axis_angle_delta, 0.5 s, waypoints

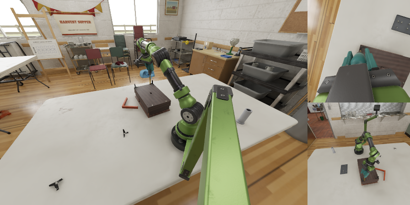R 415 -388 246, -10 -37 -92, -97 26 0, 39. Camera 16 421 561, 33 -73 -60, -91 -41 0

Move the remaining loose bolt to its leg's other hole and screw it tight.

position: 0.1 0.1 0.1; rotation: -0.02 0.01 1.00 1.7; gripper: 2.9
